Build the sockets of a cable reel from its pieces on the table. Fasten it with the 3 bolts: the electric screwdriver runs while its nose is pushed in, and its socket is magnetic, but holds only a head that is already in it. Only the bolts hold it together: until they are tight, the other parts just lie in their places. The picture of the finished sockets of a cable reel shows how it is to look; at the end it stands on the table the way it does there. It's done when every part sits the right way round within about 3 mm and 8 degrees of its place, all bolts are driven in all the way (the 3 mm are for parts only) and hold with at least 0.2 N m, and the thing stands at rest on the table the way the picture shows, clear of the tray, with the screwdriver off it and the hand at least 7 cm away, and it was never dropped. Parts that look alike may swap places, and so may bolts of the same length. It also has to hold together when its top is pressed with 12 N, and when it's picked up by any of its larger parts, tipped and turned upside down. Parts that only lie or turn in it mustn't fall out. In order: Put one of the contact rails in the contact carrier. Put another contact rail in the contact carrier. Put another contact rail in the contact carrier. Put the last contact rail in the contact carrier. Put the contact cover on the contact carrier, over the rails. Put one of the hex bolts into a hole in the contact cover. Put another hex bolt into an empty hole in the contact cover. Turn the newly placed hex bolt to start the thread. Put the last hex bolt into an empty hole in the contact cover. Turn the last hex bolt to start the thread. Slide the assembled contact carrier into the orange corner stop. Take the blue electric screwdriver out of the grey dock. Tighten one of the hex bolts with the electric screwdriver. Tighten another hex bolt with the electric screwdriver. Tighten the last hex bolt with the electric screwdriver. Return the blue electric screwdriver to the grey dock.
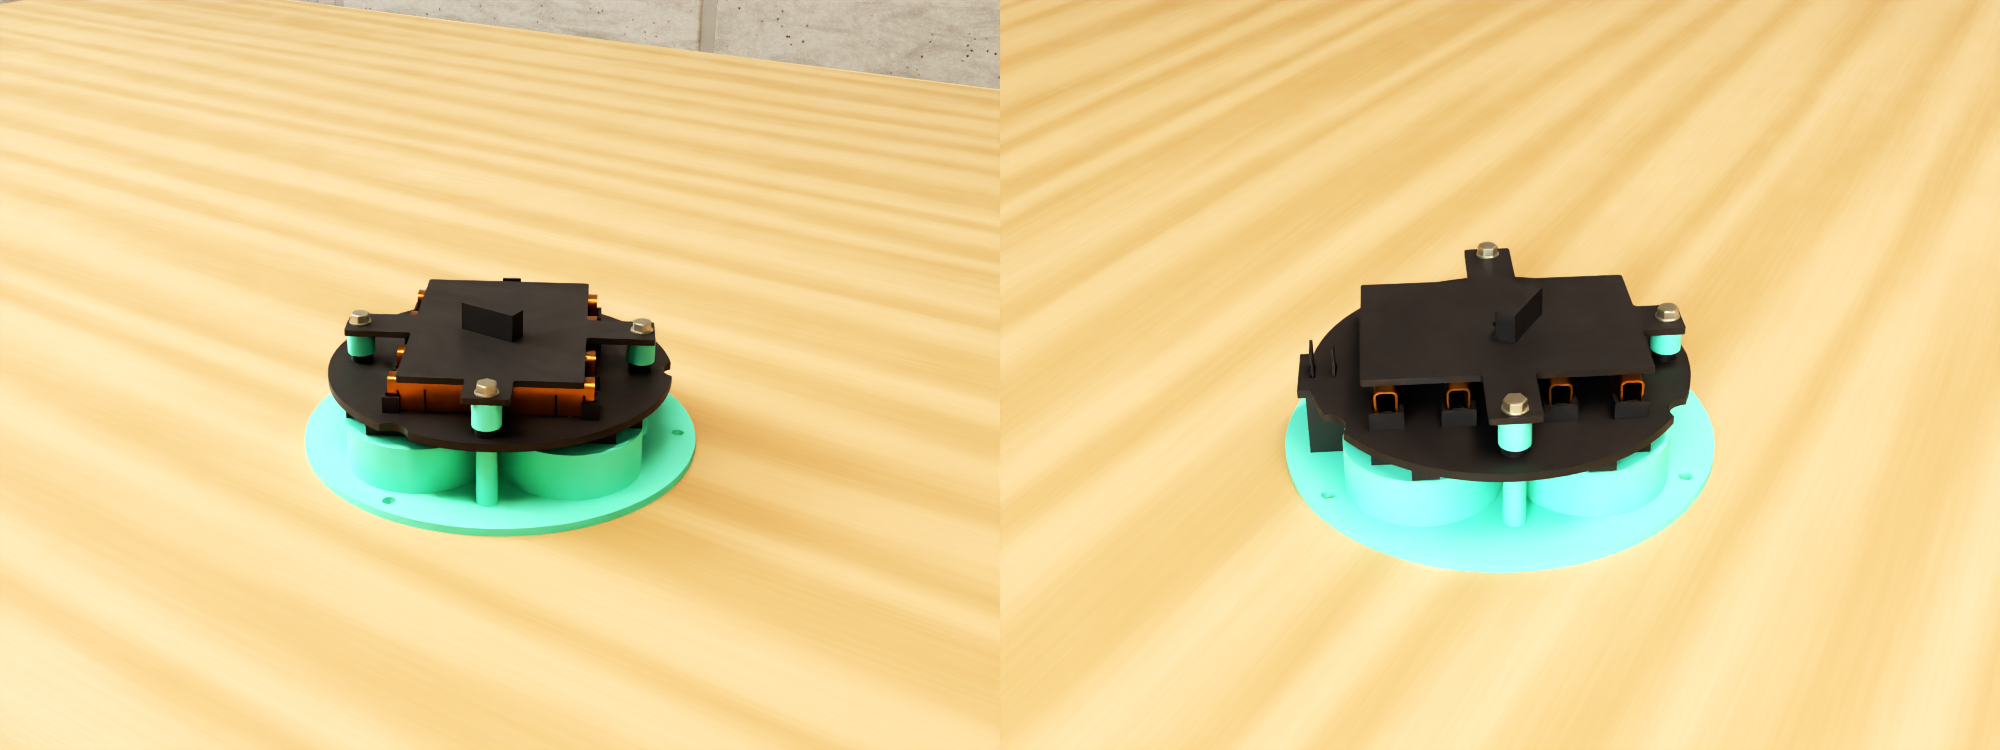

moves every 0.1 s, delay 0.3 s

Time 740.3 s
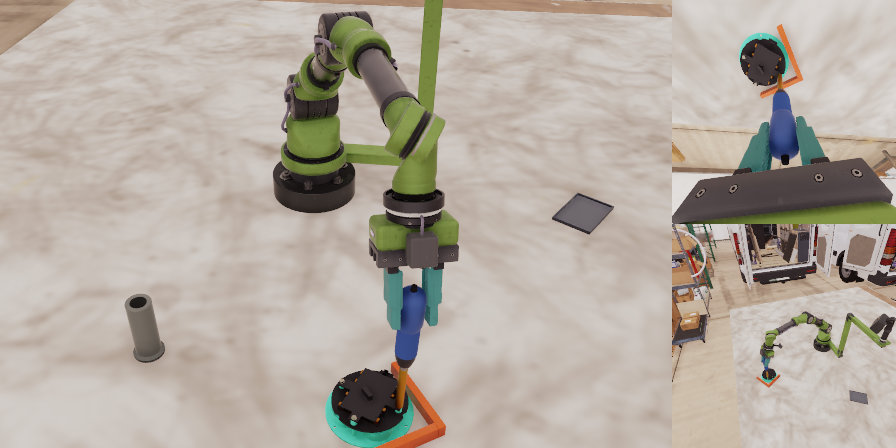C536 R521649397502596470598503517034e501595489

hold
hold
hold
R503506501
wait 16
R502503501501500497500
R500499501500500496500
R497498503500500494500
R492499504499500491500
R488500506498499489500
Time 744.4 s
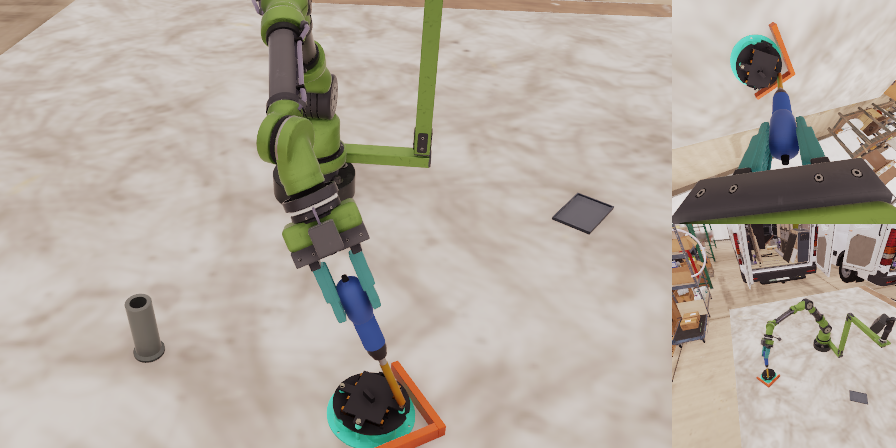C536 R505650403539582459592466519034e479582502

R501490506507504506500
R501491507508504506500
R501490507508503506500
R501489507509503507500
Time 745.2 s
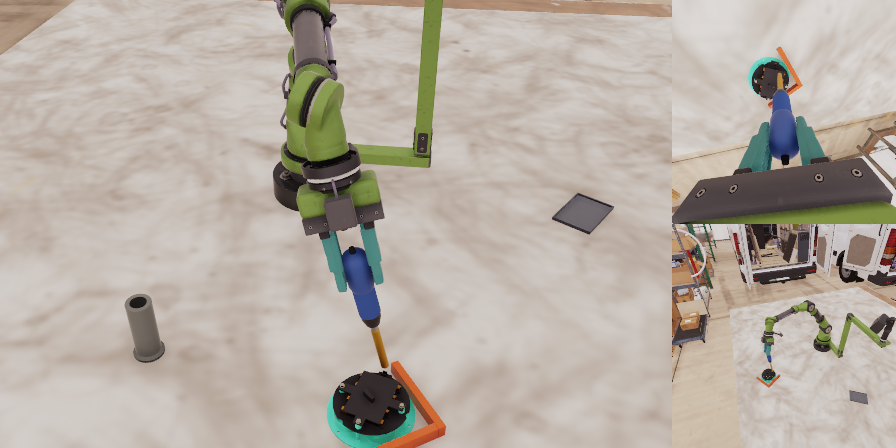C536 R506642407523593472597477506034e486582501

R501483511510504508500
R501481511509504506500
R500481511509504506500
R499474514507505504500
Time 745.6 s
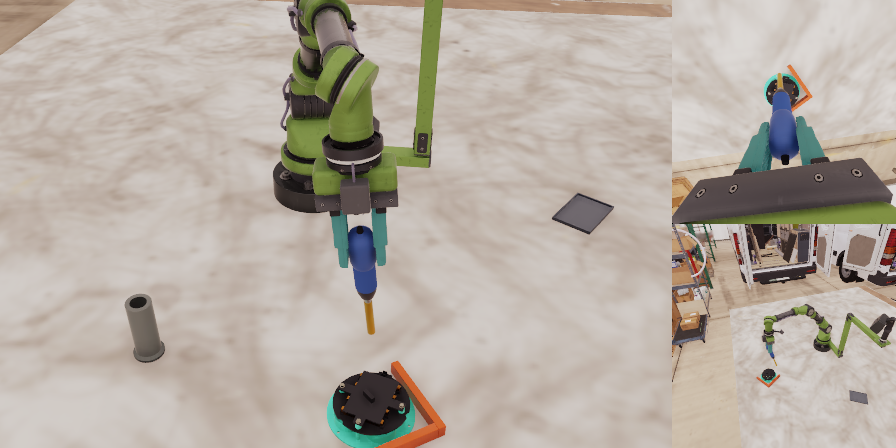C536 R506636412507599489600492496034e492587496

R497465520503509502500
R492458525501512500500
R488458526500515500500
R486465522500515500500
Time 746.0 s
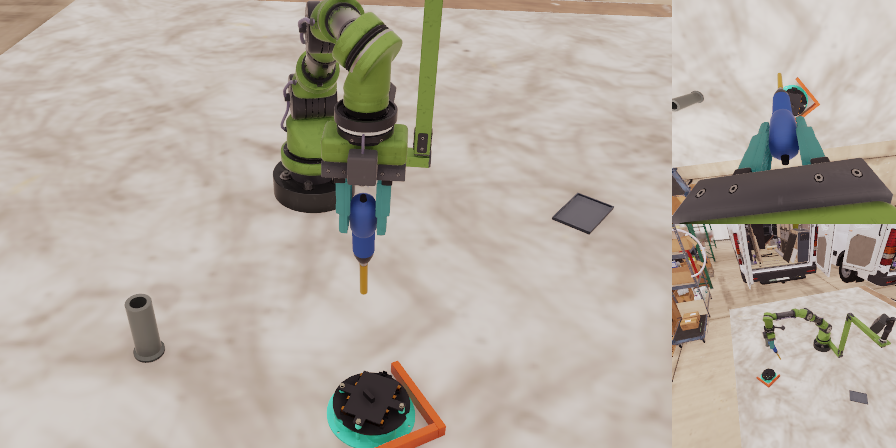C536 R506626418500600500599500488034e496592491

R487474517500514500500
R486480513501513500500
R486482513501512500500
R485485512500512500500
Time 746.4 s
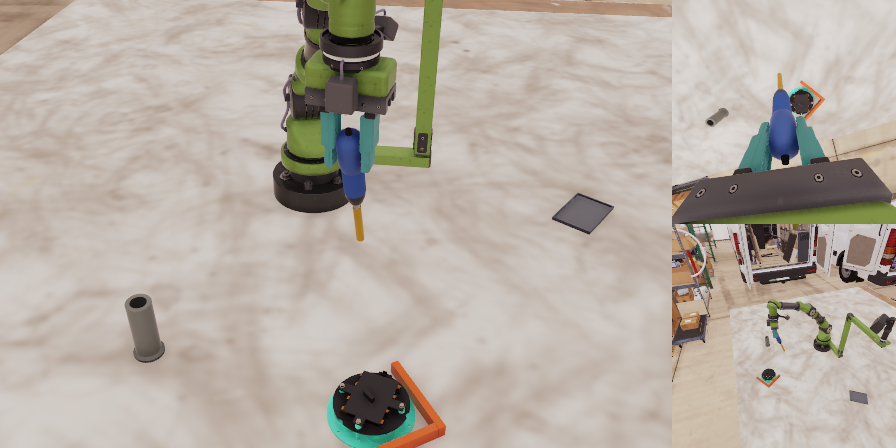C536 R501610428500600500595500467034e495585498

R483487512500514500500
R481487511500515500500
R480487510500515500500
R486490507500511500500
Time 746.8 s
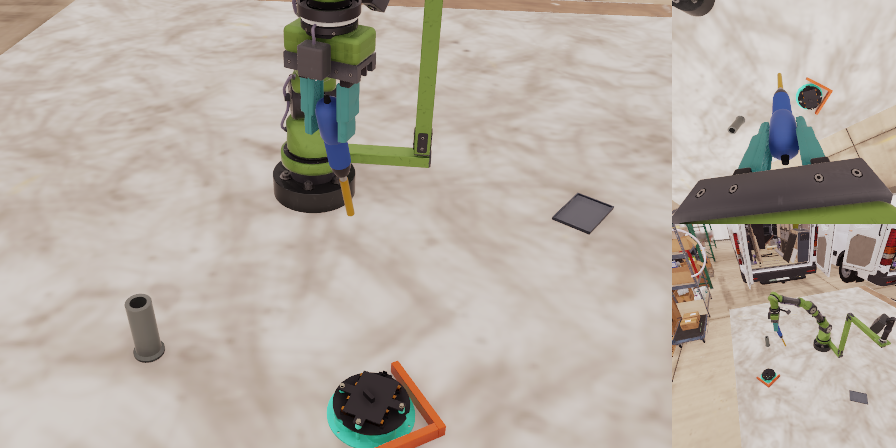C536 R495603433500600500587500450034e493583501

R494496503
hold
hold
hold
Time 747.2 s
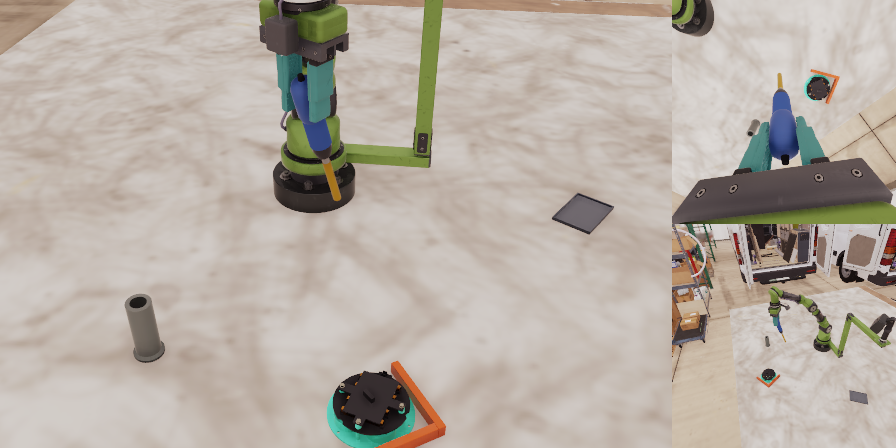C536 R489598437500600500576500435034e490581503

R500500501
R492498504500505500500
R483495507500512500500
R477493509500516500500
R478494509500516500500
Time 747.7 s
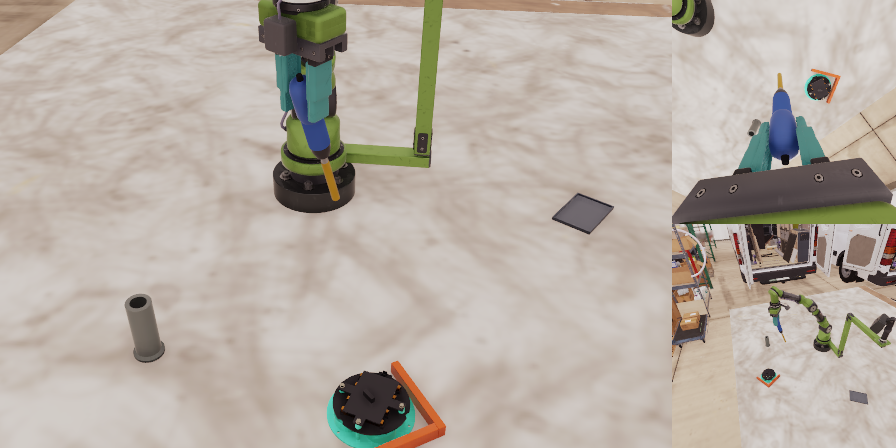C536 R488598437500600500576500435034e490581503

R477496508500516500500
R476497507500516500500
R475498507500517500500
R476498507500517500500
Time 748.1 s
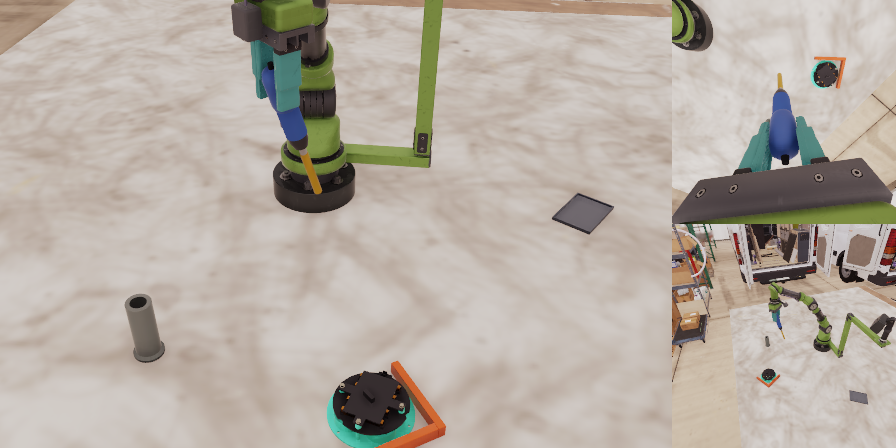C536 R480596440500600500562500421034e488579506

R476498507501516500500
R476499507501516500500
R477500508500516500500
R477500508500516500500
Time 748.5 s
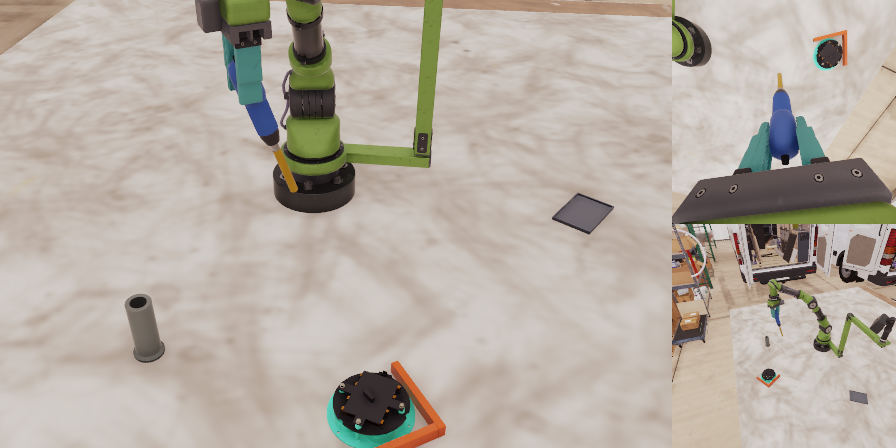C536 R469595443500600500538500407034e485578508

R476499508500516500500
R476499507500516500500
R476499507500516500500
R476500506500516500500
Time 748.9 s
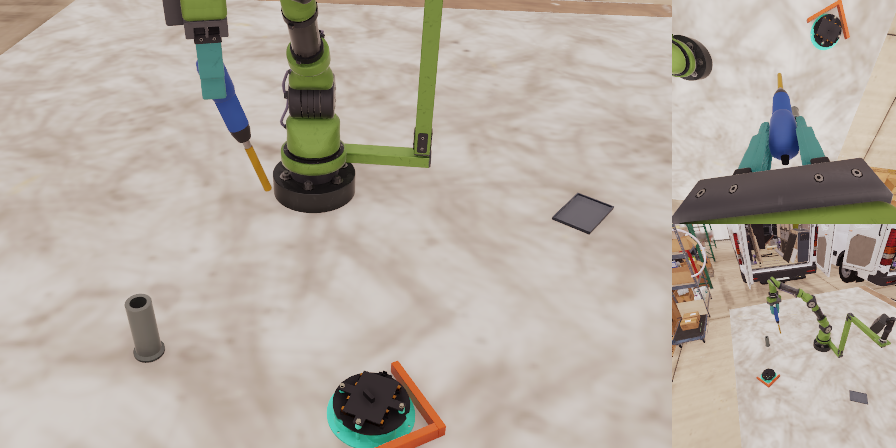C536 R460595446500600500518500402034e482577509

R476502505500515500500
R477503504500515500500
R477504503500515500500
R476505503500515500500
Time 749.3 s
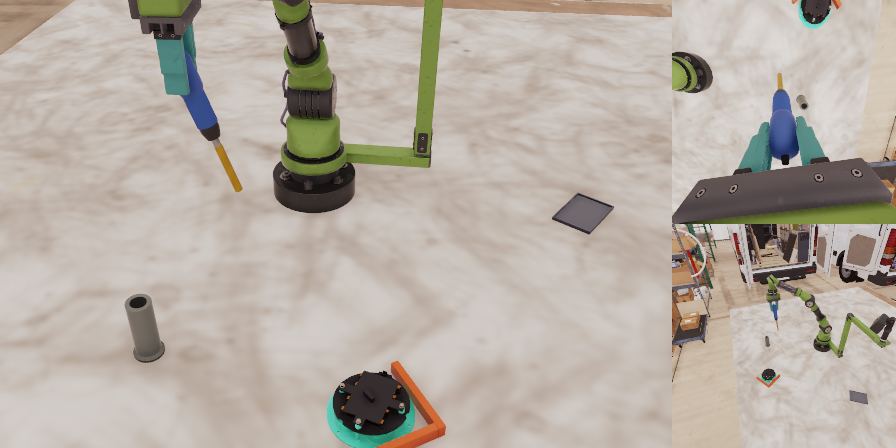C536 R449595449500600500494500400034e478578509

R473513500500516500500
R470523495500517500500
R473531488500514500500
R480534483500508500500
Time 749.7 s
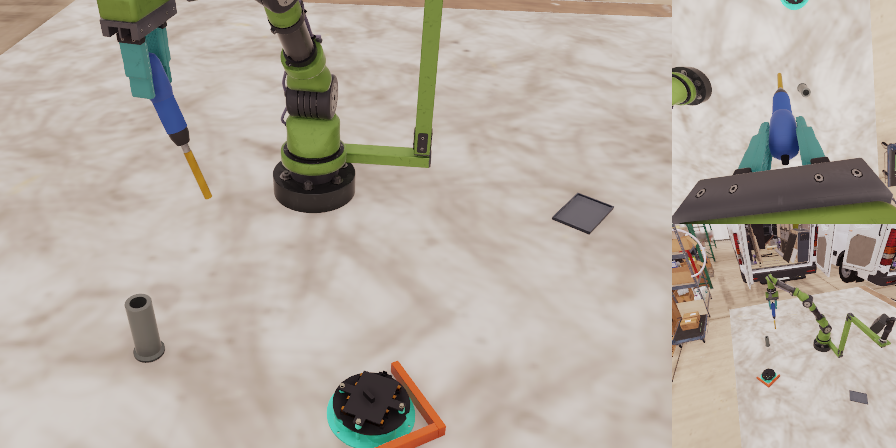C536 R438597450500600500469500405034e474580507

R487536480500503500500
R491536478500501501500
R493534479502500506500
R494530482506500511500
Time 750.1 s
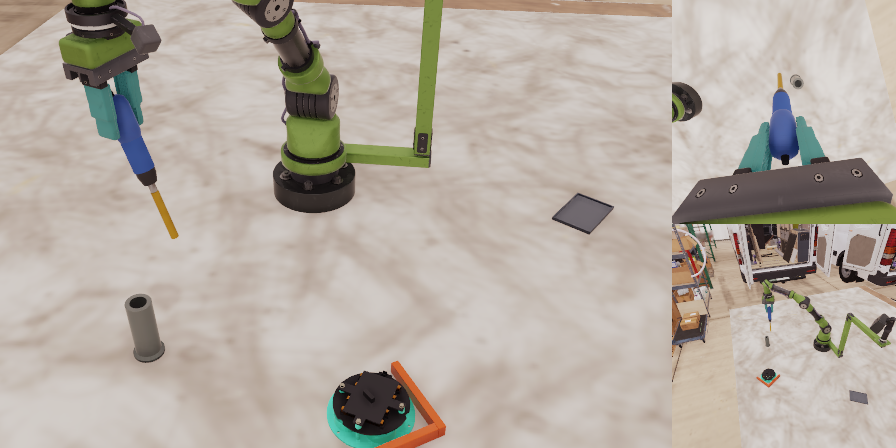C536 R427611445500600500453500412034e471583502

R497522487507499512500
R498514492506499511500
R498510494504500510500
R499511495504500508500
